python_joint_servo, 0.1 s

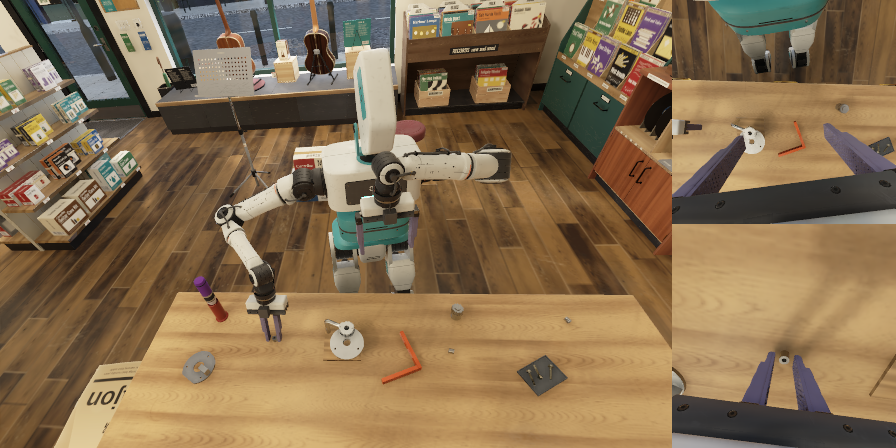R joints -5 72 -9 119 -124 72 -138, 407 -416 23, 30 -5 -95, 17 99 0, 29. L joints 121 9 -83 86 120 -103 82, 373 -14 373, 0 0 -100, 0 100 0, 128. Torso joints 331. Base. Camera 982 -147 1038, -74 0 -67, 9 99 -10
right.servo_j([-0.095, 1.262, -0.156, 2.069, -2.173, 1.265, -2.410])
right.gripper.move(0.029)
left.servo_j([2.106, 0.159, -1.451, 1.495, 2.098, -1.793, 1.431])
left.gripper.move(0.128)
torso.move(0.331)
base.move(0.000, 0.000, 0.000)

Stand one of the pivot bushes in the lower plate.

right.servo_j([-0.089, 1.259, -0.159, 2.067, -2.173, 1.268, -2.411])
right.gripper.move(0.000)
